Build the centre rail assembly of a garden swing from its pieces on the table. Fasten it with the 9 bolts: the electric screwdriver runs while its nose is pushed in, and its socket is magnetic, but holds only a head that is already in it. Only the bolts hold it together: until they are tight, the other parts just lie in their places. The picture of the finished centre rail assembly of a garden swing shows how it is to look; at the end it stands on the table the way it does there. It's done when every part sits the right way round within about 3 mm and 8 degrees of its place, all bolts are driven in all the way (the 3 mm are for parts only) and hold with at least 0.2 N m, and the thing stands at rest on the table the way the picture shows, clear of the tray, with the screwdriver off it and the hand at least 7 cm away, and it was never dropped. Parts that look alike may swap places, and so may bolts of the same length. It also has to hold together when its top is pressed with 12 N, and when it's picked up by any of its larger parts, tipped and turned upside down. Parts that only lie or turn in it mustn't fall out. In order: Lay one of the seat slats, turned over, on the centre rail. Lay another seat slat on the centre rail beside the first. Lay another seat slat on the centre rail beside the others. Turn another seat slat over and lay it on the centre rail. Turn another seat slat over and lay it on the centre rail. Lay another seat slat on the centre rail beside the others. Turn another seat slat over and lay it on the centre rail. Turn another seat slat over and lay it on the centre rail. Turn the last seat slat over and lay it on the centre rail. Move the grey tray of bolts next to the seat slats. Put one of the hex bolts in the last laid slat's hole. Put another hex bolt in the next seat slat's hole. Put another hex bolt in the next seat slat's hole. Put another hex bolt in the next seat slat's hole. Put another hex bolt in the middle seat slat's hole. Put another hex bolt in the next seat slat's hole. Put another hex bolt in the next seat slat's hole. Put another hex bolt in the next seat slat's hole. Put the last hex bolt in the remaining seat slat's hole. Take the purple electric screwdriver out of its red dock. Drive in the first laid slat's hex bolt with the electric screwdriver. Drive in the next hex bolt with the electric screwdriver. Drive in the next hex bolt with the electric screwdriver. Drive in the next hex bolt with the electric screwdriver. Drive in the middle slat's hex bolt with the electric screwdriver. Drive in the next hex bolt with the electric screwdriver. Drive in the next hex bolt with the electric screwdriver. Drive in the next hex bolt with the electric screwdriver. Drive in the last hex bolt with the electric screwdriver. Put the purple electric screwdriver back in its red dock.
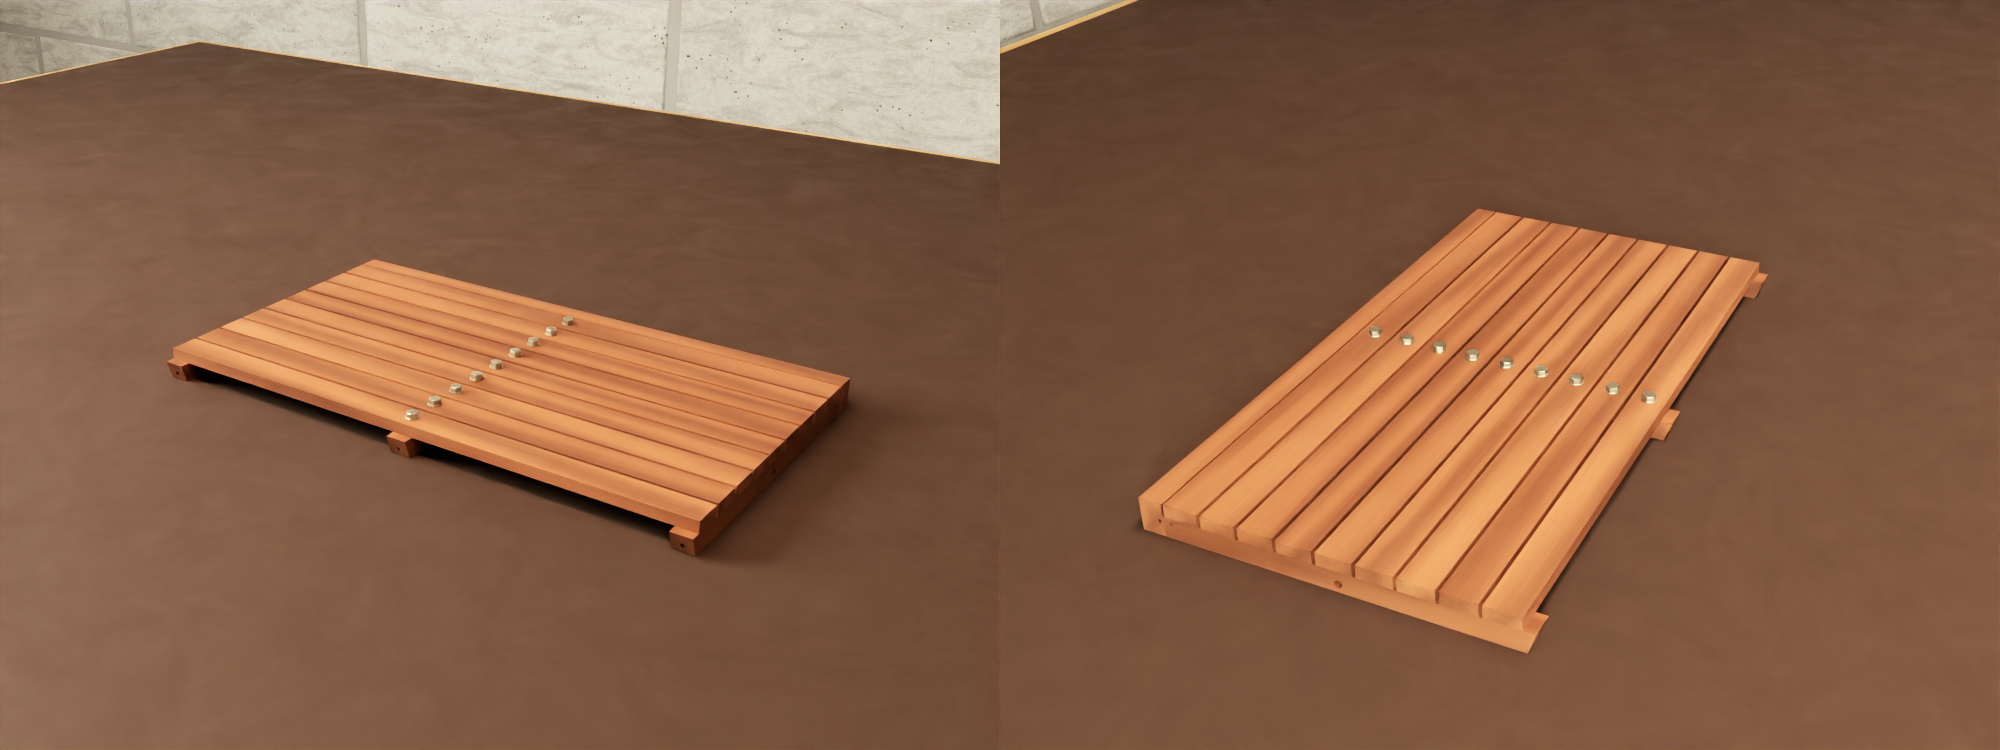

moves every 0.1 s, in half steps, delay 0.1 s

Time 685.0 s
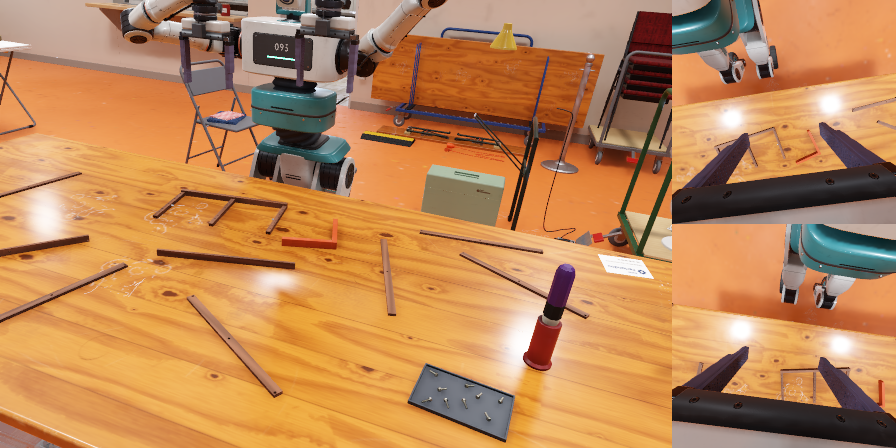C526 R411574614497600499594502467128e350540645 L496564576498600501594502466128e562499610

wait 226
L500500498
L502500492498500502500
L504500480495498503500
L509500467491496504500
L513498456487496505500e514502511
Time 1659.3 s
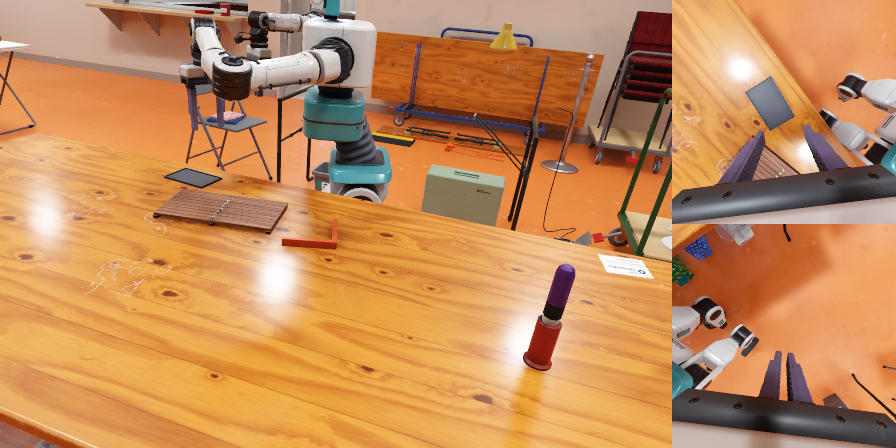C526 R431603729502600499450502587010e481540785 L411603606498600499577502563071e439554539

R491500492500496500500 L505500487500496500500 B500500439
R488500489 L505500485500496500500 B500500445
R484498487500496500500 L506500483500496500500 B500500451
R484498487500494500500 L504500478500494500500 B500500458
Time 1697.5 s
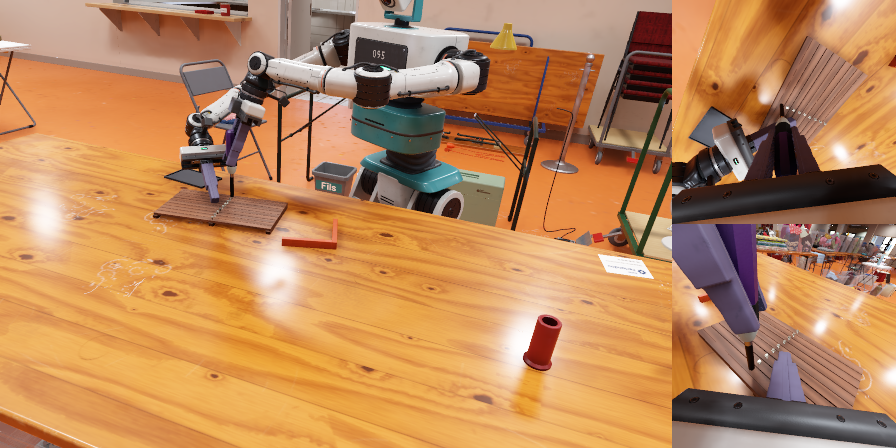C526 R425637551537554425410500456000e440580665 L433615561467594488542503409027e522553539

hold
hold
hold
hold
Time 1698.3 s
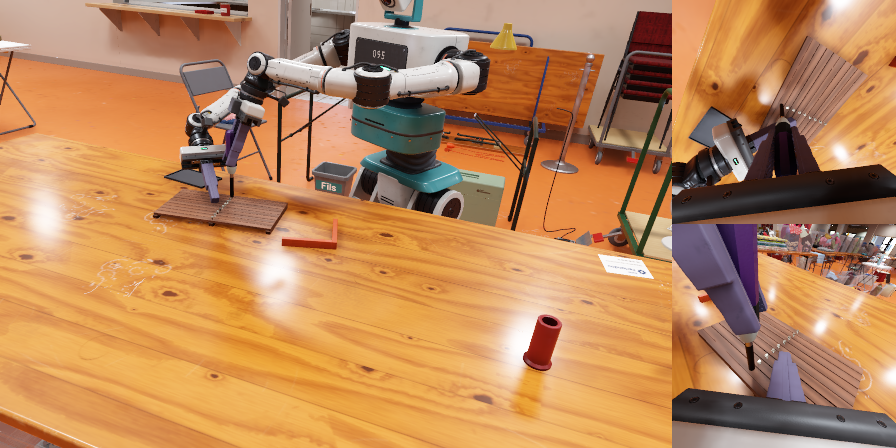C526 R425637551537554425410500456000e440580665 L433615561468594488542503409027e522553539

hold
hold
hold
L500510498
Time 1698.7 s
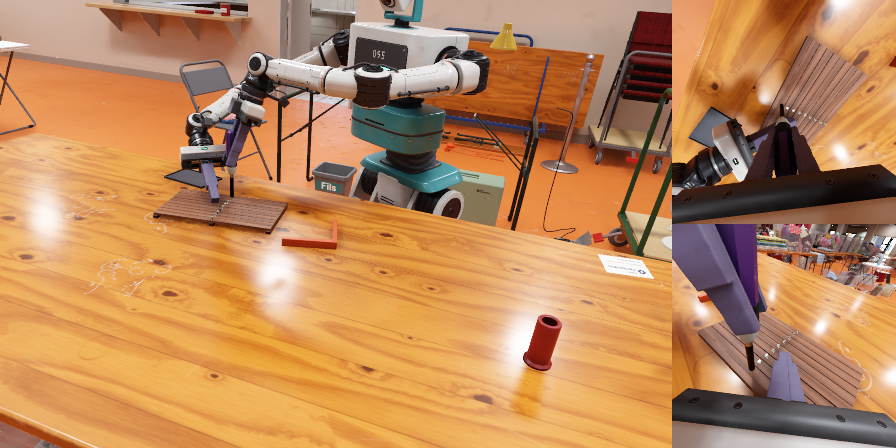C526 R425637551537554425410500456000e440580665 L433615561467594488542503409027e522553539

hold
hold
hold
L502510498
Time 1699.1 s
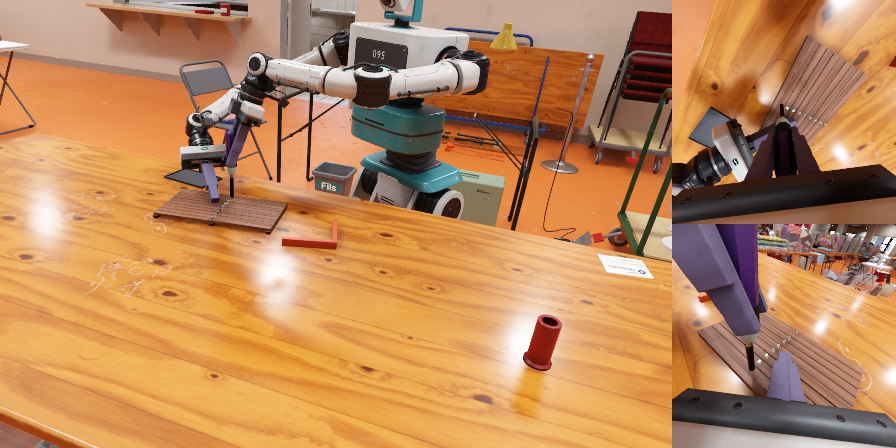C526 R425637551537554425410500456000e440580665 L433615561468594488542503409027e522553539

hold
hold
L500510500
hold
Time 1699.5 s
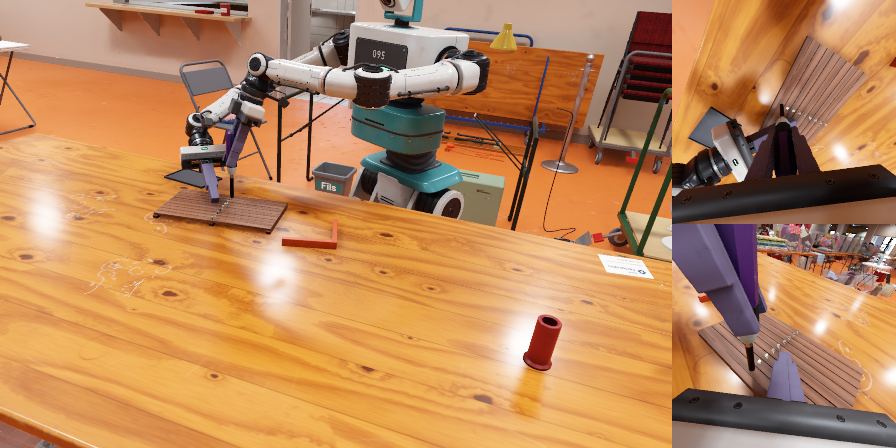C526 R425637551537554425410500456000e440580665 L433615561467594488542503409027e522554539

hold
hold
hold
hold
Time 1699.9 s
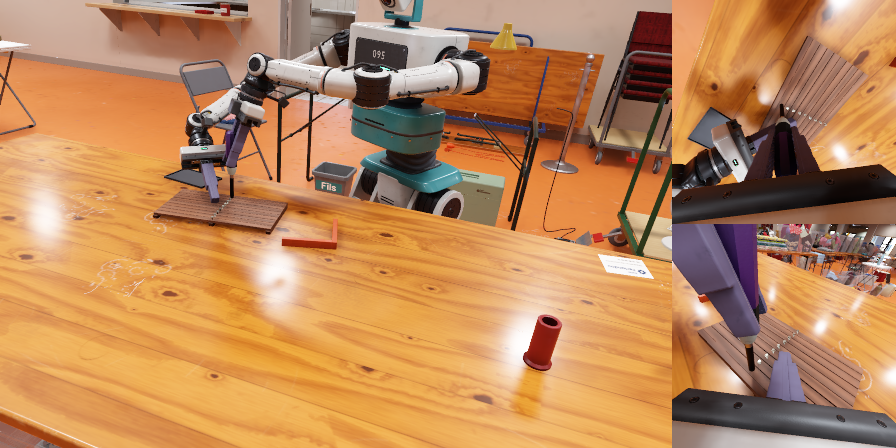C526 R425637551537554425410500456000e440580665 L433616561468594487542502409027e522554539

L502510498
hold
hold
L500510498
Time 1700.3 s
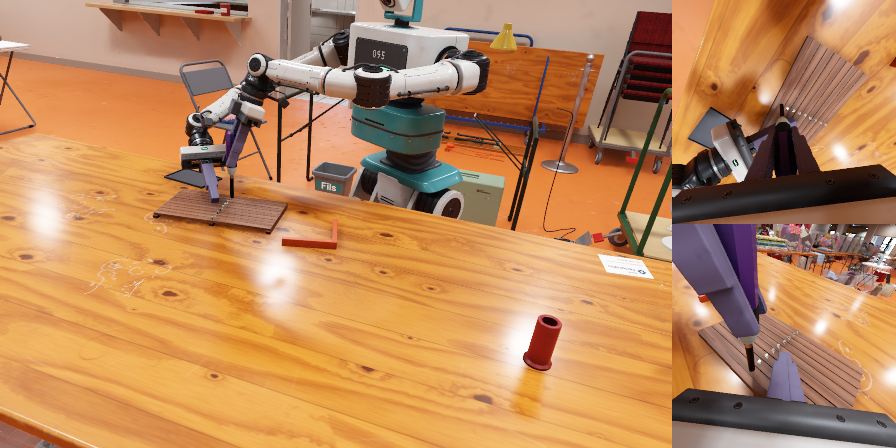C526 R425637551537554425410500456000e440580665 L433616561467594487542503409027e522554539

hold
hold
hold
hold
